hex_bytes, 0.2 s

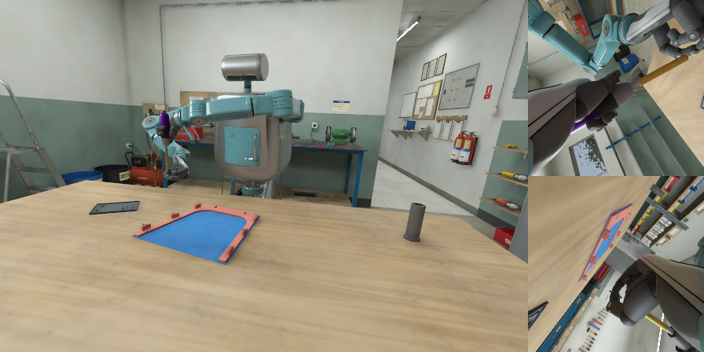R -372 248 910, -42 19 -89, 90 0 -43, 0, tips 17 40 106, 19 52 108, 7 45 63. L -420 82 900, -90 36 -25, 25 -4 -97, 0, tips 65 -96 79, 21 -29 74, 5 -27 62. Base. Camera 353, 1 24 97, 100 -4 0

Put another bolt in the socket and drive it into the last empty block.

800800800800800800FFF800800800800800800800800800801801802800800800FEB800800800800800800800800800800800800
